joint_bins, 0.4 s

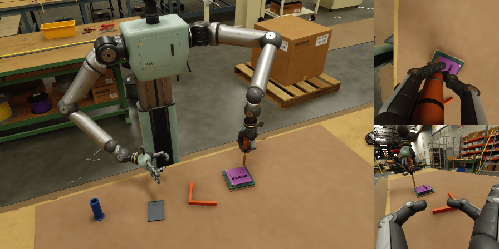R joints -3 48 -56 97 12 31 119, 413 -88 150, 57 82 -4, 82 -57 -1, 36, tips 0 -28 129, 23 103 129, 0 26 131, -23 103 129. L joints 95 49 -127 101 -58 1 -28, 470 306 164, -6 -4 -100, 98 20 -7, 22, tips 0 18 145, 23 8 142, 0 -22 147, -23 7 142. Torso joints 874. Base. Camera 1501 -323 1190, -77 25 -59, 34 94 -5

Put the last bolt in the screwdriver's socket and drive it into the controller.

128 128 128 128 128 128 128 73 128 128 128 128 128 128 128 128 128 128 128 128 128 129 128 128 128 128 127 14 128 128 128 128 127 129 128 128 128 128 128 128 128 128 128 128
